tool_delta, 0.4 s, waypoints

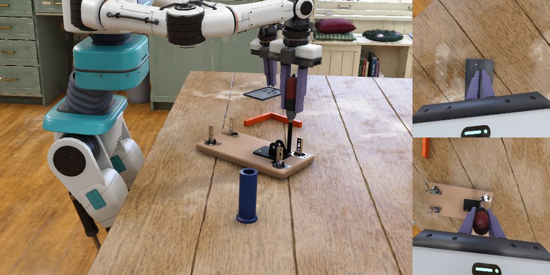R 230 454 1392, 1 100 2, 76 0 -65, 33. L 254 575 2050, 15 97 21, 81 0 -58, 7. Base. Camera 619, 0 36 93, 100 -1 0

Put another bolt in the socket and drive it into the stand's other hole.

R499501505500500500467 L500501500500500500501 B500500500
